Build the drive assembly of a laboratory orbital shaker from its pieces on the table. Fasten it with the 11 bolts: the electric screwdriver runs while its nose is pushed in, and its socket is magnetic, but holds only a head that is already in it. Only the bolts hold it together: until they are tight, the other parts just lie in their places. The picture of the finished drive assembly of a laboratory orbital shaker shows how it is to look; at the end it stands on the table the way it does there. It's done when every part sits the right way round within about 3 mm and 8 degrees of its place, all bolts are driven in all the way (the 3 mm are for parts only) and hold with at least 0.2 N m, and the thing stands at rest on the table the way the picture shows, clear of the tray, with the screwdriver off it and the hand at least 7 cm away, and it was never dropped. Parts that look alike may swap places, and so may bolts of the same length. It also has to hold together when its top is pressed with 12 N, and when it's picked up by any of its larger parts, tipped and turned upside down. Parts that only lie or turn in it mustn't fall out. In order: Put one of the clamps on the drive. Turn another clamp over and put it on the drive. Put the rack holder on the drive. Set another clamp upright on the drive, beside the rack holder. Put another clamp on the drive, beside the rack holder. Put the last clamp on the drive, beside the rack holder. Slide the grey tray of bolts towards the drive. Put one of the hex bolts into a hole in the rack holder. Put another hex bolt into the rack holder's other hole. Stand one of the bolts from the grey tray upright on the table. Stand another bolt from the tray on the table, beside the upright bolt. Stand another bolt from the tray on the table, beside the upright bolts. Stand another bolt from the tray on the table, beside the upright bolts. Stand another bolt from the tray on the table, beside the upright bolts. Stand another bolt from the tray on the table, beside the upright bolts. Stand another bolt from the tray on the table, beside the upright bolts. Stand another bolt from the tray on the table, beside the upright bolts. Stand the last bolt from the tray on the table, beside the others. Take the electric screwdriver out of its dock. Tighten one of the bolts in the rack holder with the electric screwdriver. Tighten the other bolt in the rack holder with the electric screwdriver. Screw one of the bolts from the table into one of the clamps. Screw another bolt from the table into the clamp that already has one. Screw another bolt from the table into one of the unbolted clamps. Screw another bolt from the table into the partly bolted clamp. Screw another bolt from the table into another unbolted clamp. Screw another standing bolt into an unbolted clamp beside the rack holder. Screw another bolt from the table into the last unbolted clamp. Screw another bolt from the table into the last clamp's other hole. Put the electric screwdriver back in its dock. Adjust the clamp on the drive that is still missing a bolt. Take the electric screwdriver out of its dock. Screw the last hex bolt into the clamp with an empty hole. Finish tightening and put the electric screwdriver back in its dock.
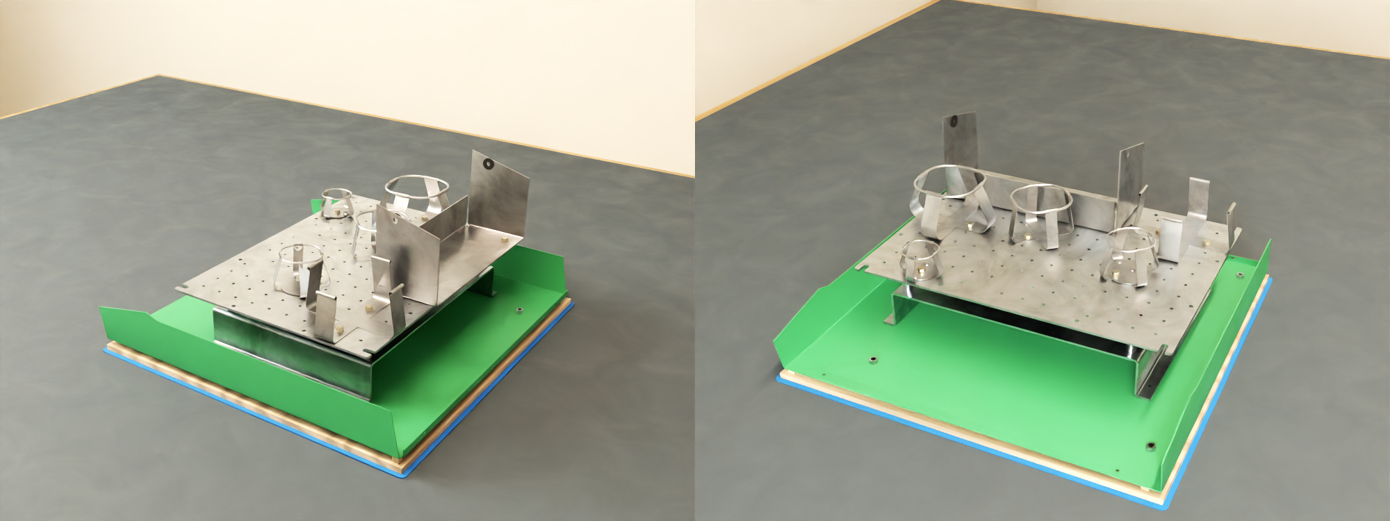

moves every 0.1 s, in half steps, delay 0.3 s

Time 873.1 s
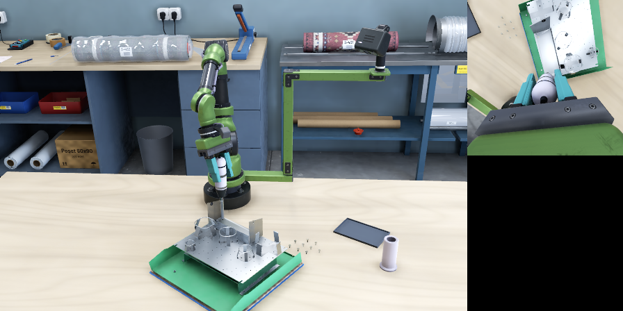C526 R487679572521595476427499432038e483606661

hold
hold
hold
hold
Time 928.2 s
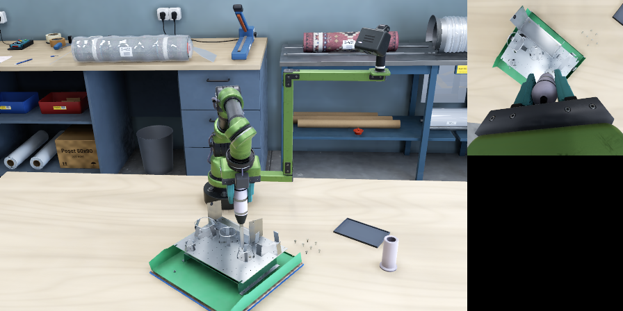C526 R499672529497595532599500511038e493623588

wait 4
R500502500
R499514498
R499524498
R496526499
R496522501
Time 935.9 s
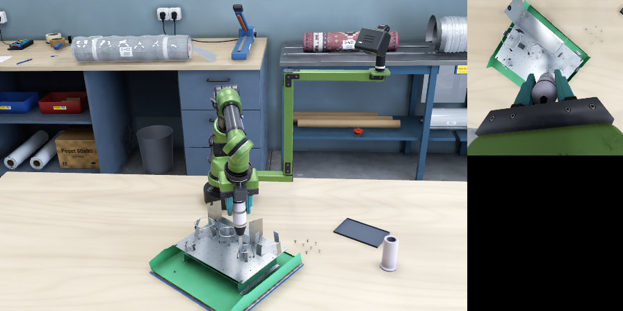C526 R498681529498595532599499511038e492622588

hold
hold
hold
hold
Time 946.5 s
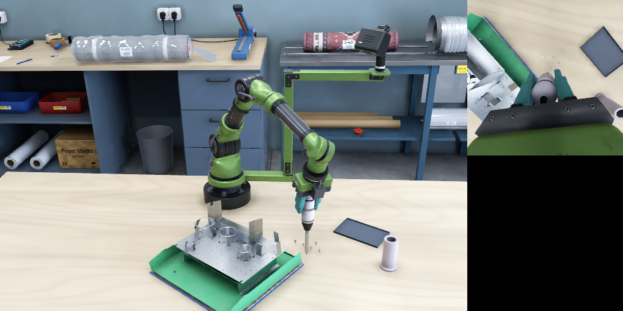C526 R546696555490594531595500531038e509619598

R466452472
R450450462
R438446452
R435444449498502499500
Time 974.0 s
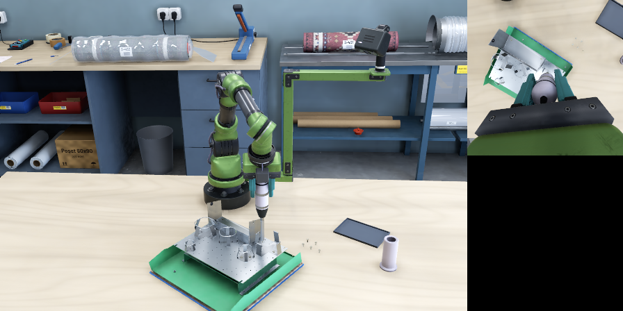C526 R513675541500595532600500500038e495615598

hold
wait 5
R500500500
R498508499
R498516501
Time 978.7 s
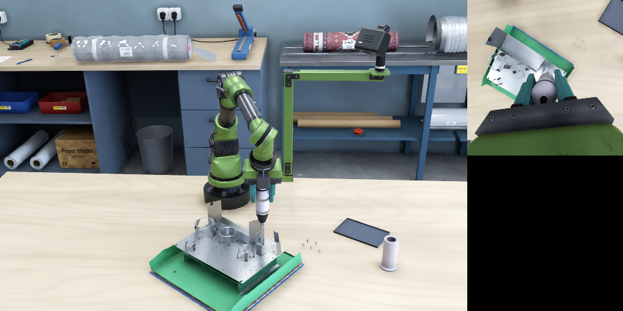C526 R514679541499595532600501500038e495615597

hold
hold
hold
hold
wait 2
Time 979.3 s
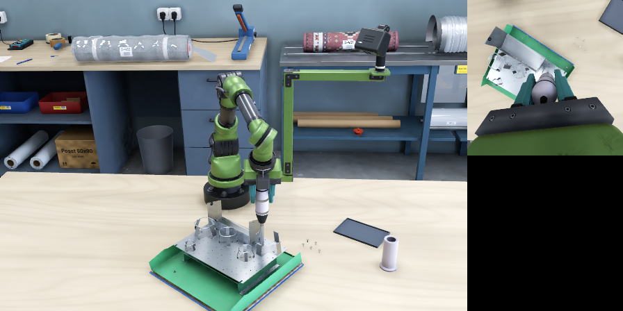C526 R513680541499595532600501500038e495616597

hold
hold
hold
hold
hold
R499500502
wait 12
R500502500
R500504500
R500506500
R500508500
R500508500
hold
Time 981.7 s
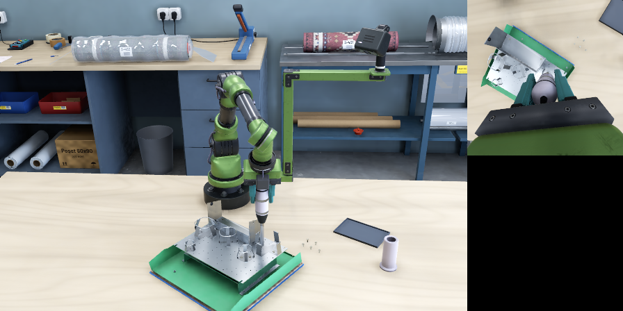C526 R513680541499595532600501499038e495615597

R500506500
hold
R500506500
hold
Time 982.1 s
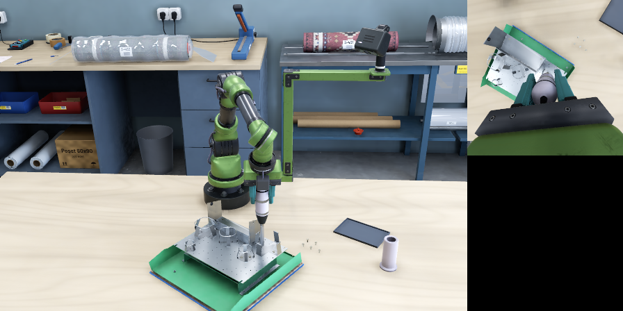C526 R513680541499595532600501499038e495615597

R500508500
hold
hold
hold
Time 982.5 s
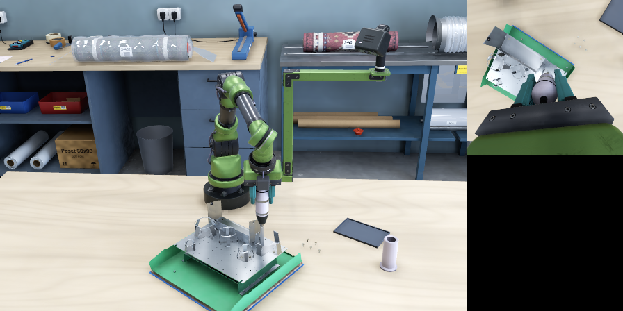C526 R513681541499595532600501499038e495616597

hold
R500506500
hold
hold
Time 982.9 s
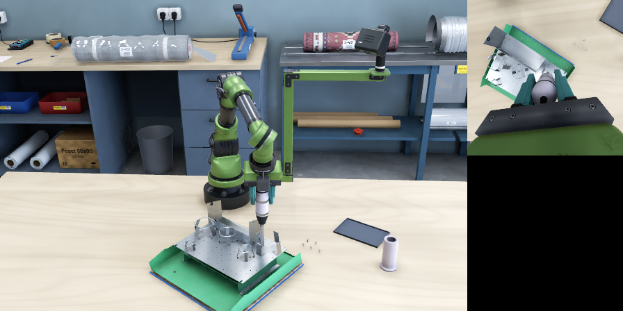C526 R513681541499595532600501499038e495616597

R500506500
hold
R500506500
hold
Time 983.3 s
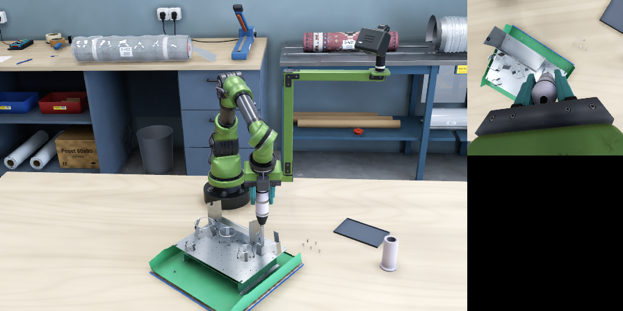C526 R513681541499595532600501499038e495616597

R500506500
hold
R500506500
hold
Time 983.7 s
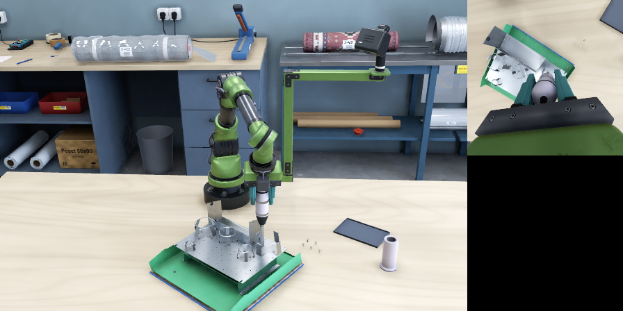C526 R513681541499595532600501499038e495616597

hold
hold
hold
hold
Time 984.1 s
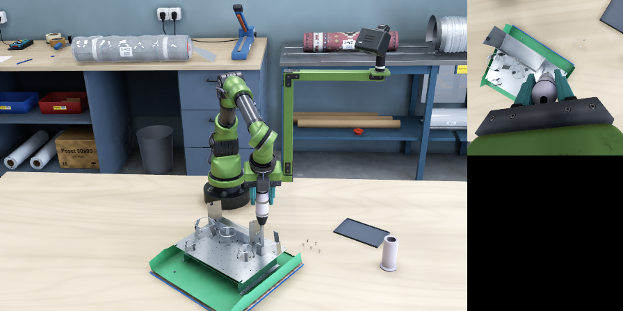C526 R513681541499595533600501499038e495616597

hold
hold
hold
hold
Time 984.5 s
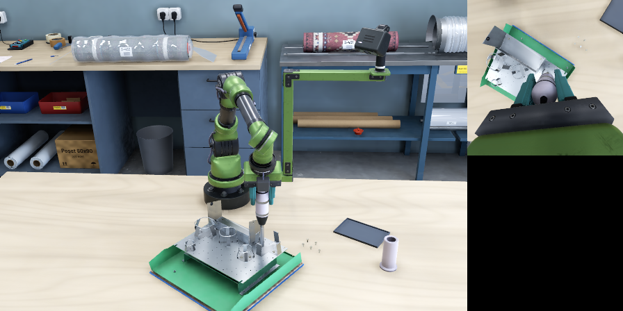C526 R513681541499595533600501499038e495616597

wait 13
R500500500
R500490500
R500474500
R502456499
R503446497
R502444494
R506450500
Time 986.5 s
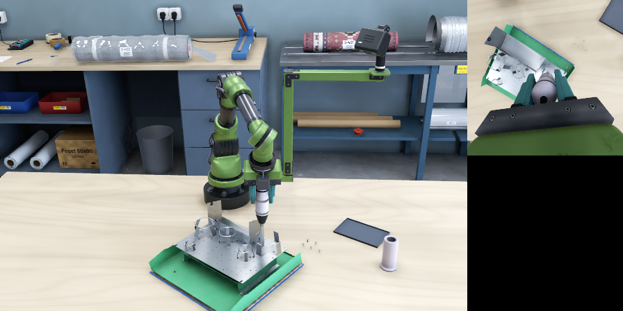C526 R513679541499595532600501500038e495615597

R519462507
R535476518
R550490528500498500500
R564510538
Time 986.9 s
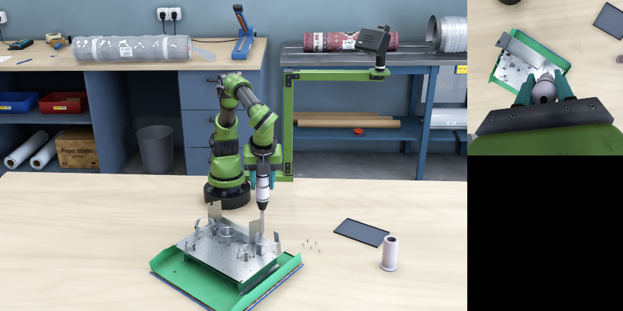C526 R514668540499595532600501499038e495616597

R571530544501498498500
R570546548499498498500
R568556549
R562558548500498500500
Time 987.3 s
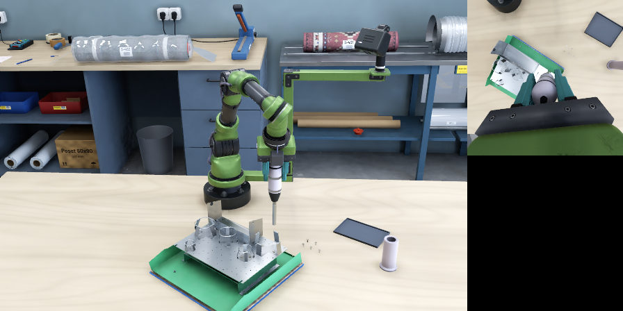C526 R524666546499595532600501500038e498614600

R554556546
R540558536501498498500
R525564523
R511560511
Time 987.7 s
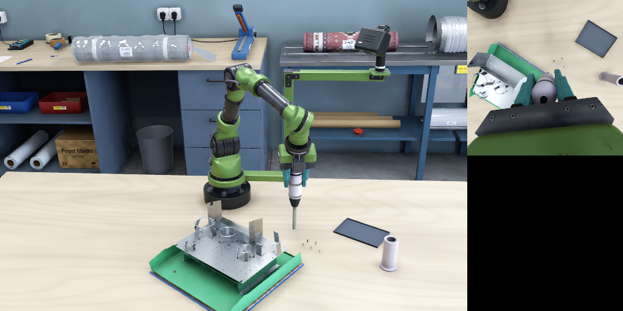C526 R539678556499595532600500502038e501612605

R505546505
R500526500
hold
hold
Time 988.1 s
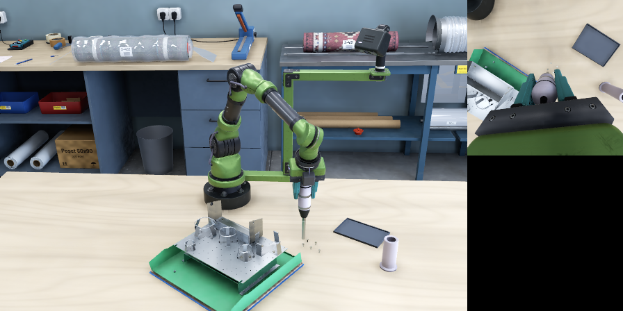C526 R545691562499595532600500503038e504613605

R500498500
hold
hold
hold
hold
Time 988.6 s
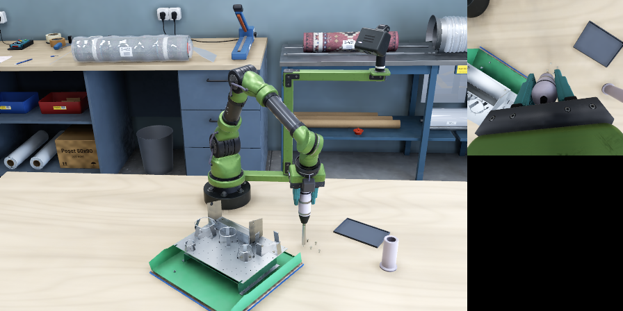C526 R545695562499595532600500503038e504613604

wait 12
R498498506
R499500512502500499500
R499502512
R498500506
hold
hold
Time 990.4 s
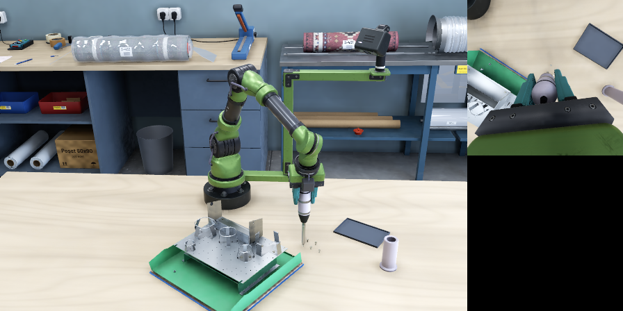C526 R545695564500594533600499503038e504613605

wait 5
R500498500501500498500
R498498499
hold
hold
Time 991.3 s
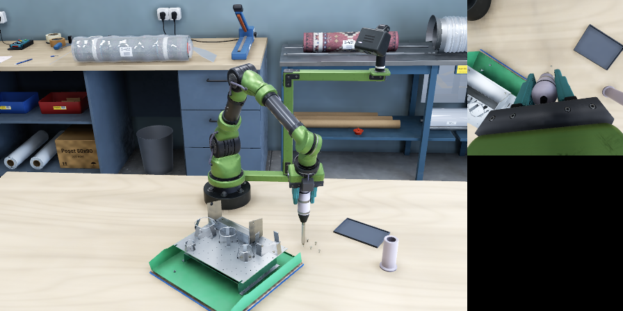C526 R545695564500594533600499503038e504613605

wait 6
R500502500
R500508500
R500508500
hold
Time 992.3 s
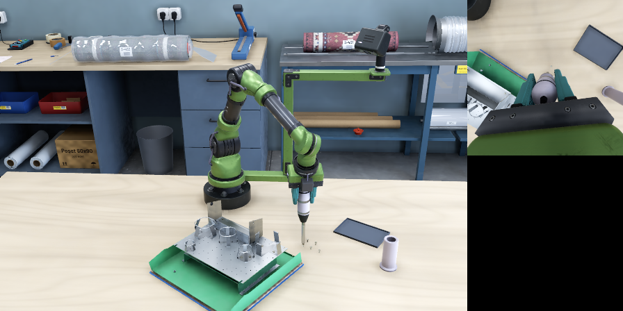C526 R545695564501594533600498503038e503613605

hold
hold
hold
hold
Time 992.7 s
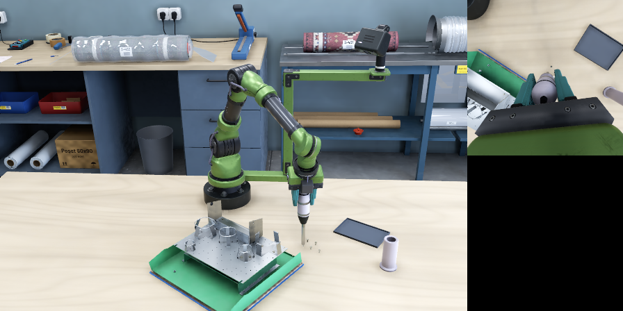C526 R545697564501594534600498503038e504613604

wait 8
R500496500
R500482500
R500462500
R497436497
R493416494
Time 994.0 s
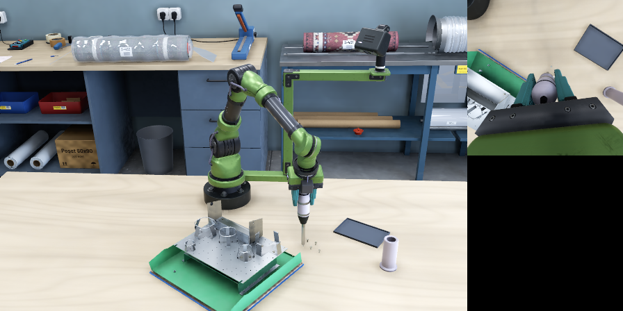C526 R545697564501594534600498503038e504613604

R490402489
R486398484
R478406467
R468424450
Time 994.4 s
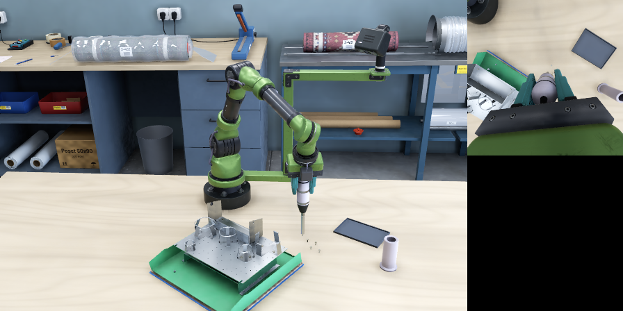C526 R544685564501594533600498503038e502611607

R457452428
R452476417
R445492413
R438498415498500501500
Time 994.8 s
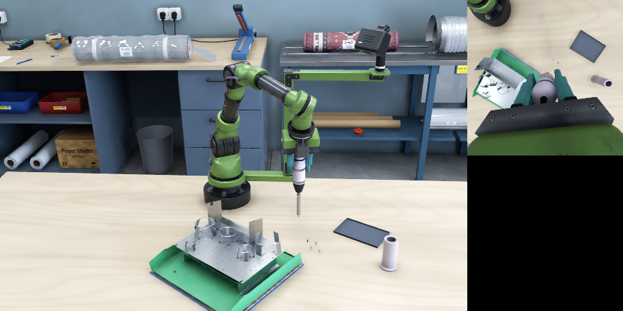C526 R539665557501594533600498503038e501612606

R427500425
R417500438
R409498455
R403498470
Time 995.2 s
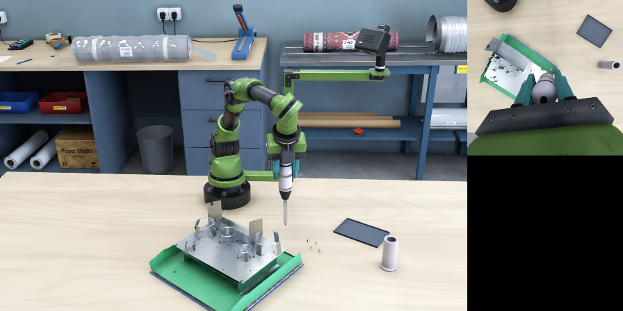C526 R527662539500594533600499503038e500620592

R396498485
R395500499499500502500
R397498514
R402498527
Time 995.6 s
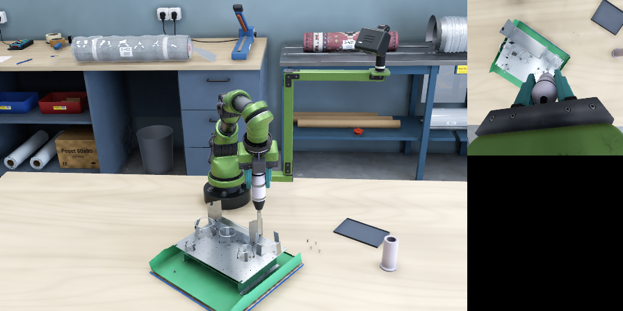C526 R508662528500594533600499503038e494626584

R405498539
R409500546498500501500
R418506542
R431514535
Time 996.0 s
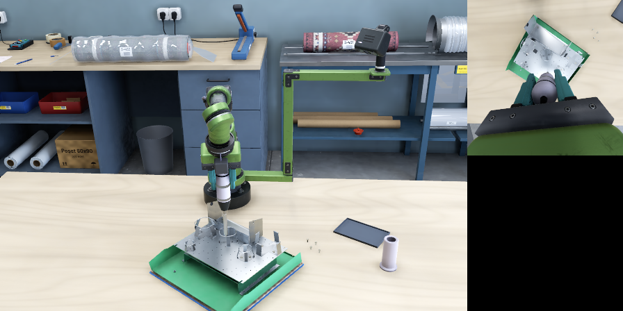C526 R486662531500595533600499502038e485621589

R446536523
R461554512
R478552504
R489538501
